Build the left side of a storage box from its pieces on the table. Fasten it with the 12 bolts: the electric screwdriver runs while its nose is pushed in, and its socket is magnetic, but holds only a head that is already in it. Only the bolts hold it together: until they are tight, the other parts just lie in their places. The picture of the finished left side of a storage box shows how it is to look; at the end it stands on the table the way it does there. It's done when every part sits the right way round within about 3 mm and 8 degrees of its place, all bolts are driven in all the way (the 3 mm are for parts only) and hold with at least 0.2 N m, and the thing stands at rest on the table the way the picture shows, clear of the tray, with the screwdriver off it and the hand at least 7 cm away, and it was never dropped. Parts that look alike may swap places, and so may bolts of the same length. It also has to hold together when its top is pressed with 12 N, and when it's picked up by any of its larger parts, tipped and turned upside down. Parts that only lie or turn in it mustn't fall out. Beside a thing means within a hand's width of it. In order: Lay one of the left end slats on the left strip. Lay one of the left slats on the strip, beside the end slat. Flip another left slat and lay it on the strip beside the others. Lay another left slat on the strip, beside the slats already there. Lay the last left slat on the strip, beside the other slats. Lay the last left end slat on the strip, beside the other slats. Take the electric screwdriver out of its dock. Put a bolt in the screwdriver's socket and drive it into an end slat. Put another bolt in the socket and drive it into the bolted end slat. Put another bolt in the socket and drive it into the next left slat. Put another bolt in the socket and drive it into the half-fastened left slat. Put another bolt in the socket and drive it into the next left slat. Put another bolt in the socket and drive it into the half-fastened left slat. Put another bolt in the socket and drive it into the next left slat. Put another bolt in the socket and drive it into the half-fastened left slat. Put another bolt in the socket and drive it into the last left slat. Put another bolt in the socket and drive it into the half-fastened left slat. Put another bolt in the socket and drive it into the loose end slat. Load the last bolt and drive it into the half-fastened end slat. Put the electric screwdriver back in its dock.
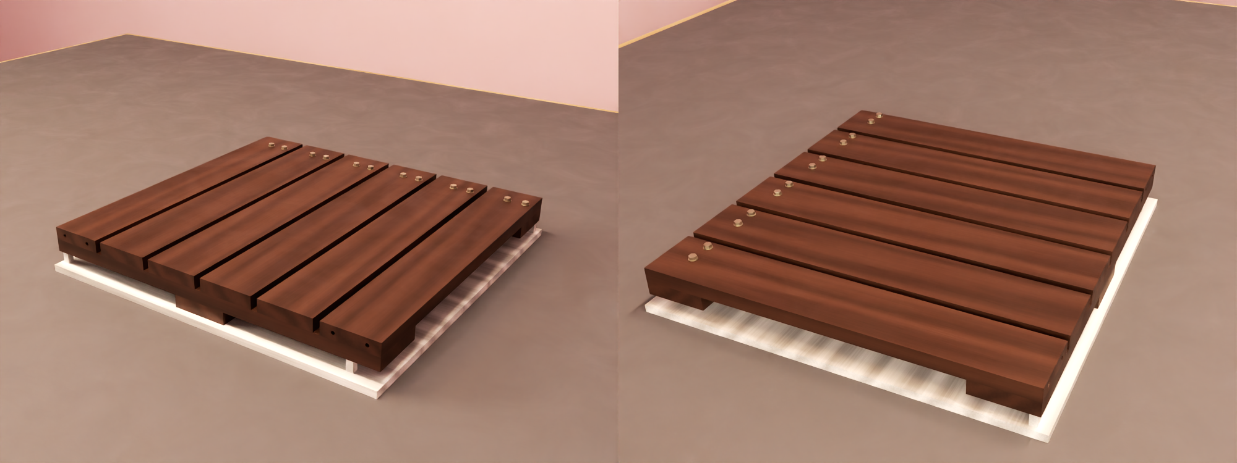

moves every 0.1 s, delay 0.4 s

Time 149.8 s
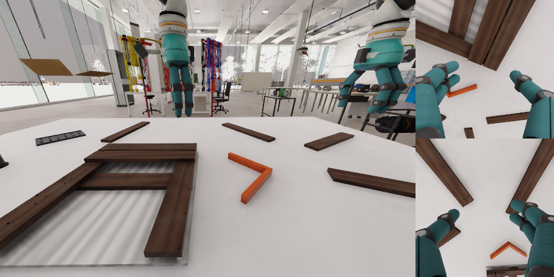C522 R607514349500600500498500400080t500451645i512548646m488548646e621456276 L485514340500600501463499593080t500549646i512452647m488452647e422453298 E500522

B502481511
B501486508
B501491505
hold
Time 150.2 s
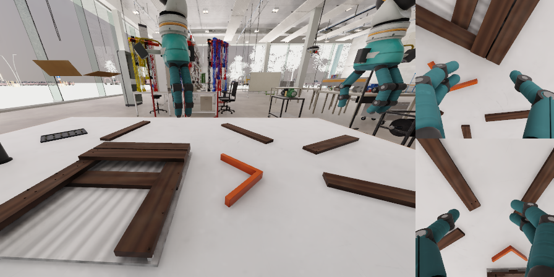C522 R606517349500600500497500400080t500451645i512548646m488548646e619459275 L483517341500600501464499593080t500549646i512452647m488452647e421456299 E500522

B500497502
B499494504
B498488507
B497482510
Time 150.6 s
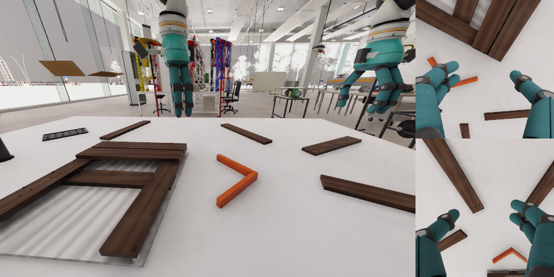C522 R603514348500600500497500400080t500451645i512548646m488548646e617456275 L480514340500600501464499593080t500549646i512452647m488452647e418453299 E500522

B497477513
B496473516
B496470518
B496467519
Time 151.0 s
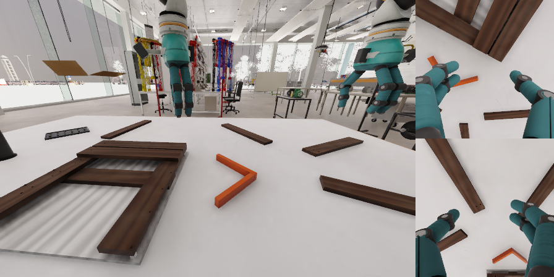C522 R603514348500600500497500400080t500451645i512548646m488548646e617456275 L481514340500600500464500593080t500549646i512452647m488452647e419453299 E500522

B496465520
B495464521
B495463522
B495464521
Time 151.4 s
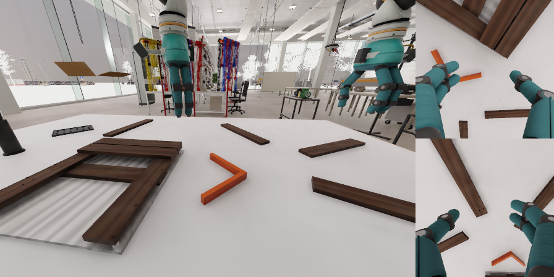C521 R602512347500600500497500400080t500451645i512548646m488548646e616454274 L480512339500600500464500593080t500549646i512452647m488452647e418451298 E500522

B495465521
B496466520
B496469518
B496472516
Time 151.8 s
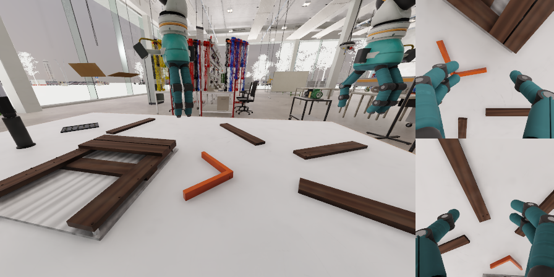C522 R604512349500600500499500400080t500451645i512548646m488548646e618454276 L482512339500600501463499593080t500549646i512452647m488452647e420452298 E500522

B497476514
B497480512
B498485509
B499491506
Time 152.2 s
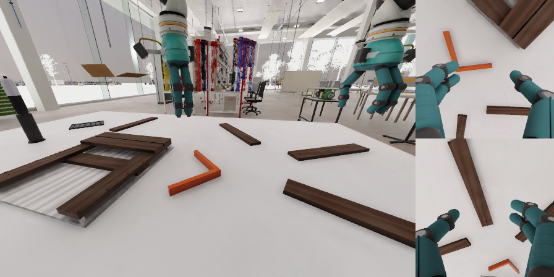C522 R608511349500600500498500400080t500451645i512548646m488548646e623453276 L486511339500600500463499593080t500549646i512452647m488452647e424451297 E500522

B499496502
hold
hold
hold
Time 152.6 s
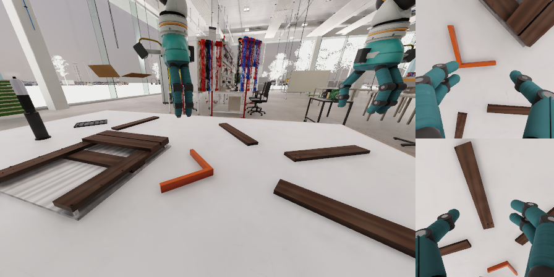C522 R606514347500600500497500400080t500451645i512548646m488548646e620456274 L484514339500600501464499593080t500549646i512452647m488452647e421453298 E500522

hold
hold
hold
hold
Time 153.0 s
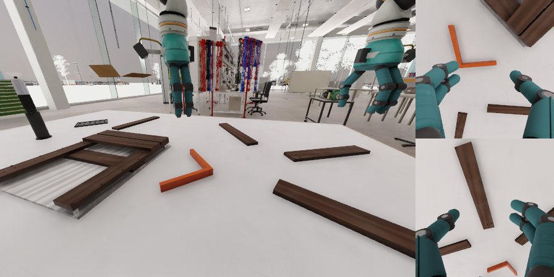C522 R606514347500600500497500400080t500451645i512548646m488548646e620456274 L483514339500600500464499593080t500549646i512452647m488452647e422453298 E500522

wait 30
R497501500500495500500 L496498500501503500500
R494502500500488500500t500501500i500499500m500499500 L490496499502507500500
R488505499500478500500 L480492498503514501500
R483507499500469500500t500501500 L472488496504521501500
R478509498500460500500 L465485495505526501500
R474509498500454500500t500501500i500498500m500498500 L461484495506530502500
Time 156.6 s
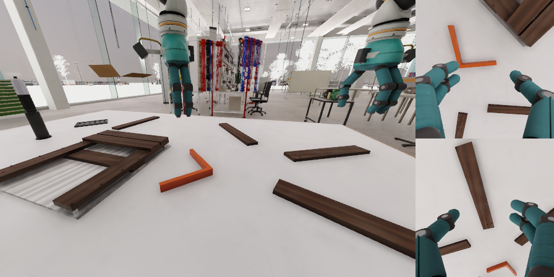C522 R605514347500600500500500400080t500451645i512548646m488548646e620456274 L483514339500600501466499594080t500549646i512452647m488452647e421453297 E500522

R473510499500451500500t500503500i500497500m500496500 L458483495507532504500
R474510499500450500500t500507500i500494500m500494500 L457482495507532505500
R474510498500451500500t500511500i500491500m500491500 L457482496507531505500
R473510498500451501500m500493500e494503507 L458482496506531506500
